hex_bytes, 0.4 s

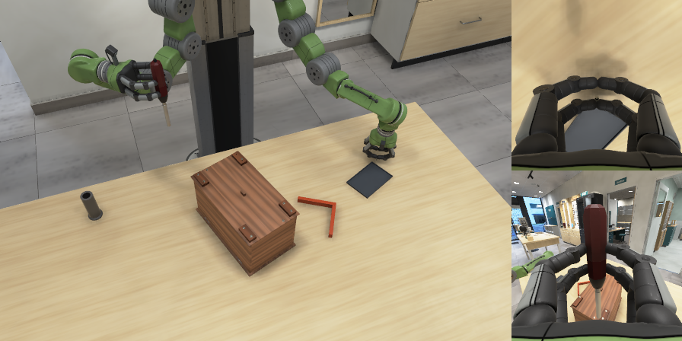R -253 728 916, 90 -8 -42, -42 1 -91, 20, tips 19 -19 145, 18 17 145, -18 18 146, -18 -18 145. L 460 1206 1108, 5 99 16, 97 0 -26, 0, tips 18 8 130, 18 -6 129, -18 -6 130, -18 7 130. Base. Camera 1988, 0 76 65, 100 0 0

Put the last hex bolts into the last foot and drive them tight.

7EE823811800800800F708008008008008008008008008008008008007E7807808800800800FF2800800800800800800800800800800800800800800800
